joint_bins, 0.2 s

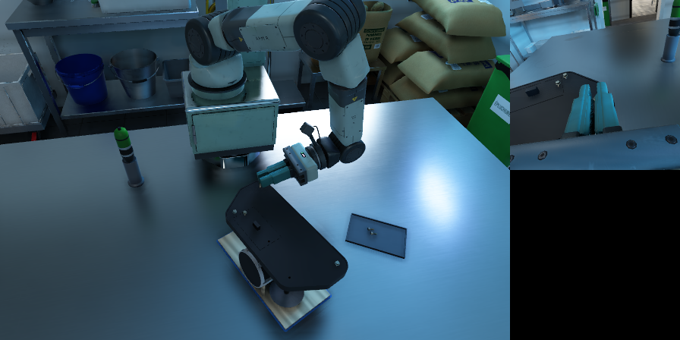R joints -30 63 18 116 -61 93 6, 309 37 919, 15 -97 -21, -99 -15 0, 8. Camera 883 -114 1517, -70 16 -69, 20 98 2

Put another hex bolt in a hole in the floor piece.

128 129 128 127 127 128 128 1
